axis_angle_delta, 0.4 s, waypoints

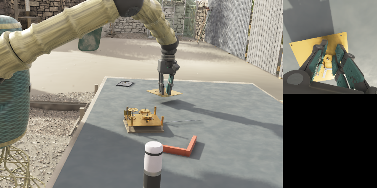R 805 48 65, -2 1 -100, -100 5 2, 21. Camera 305 -1316 428, 26 93 -26, 96 -26 5

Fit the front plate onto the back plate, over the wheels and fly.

position: -7.8 -11.0 3.5; rotation: -0.02 -0.05 -1.00 11.2; gripper: 1.0
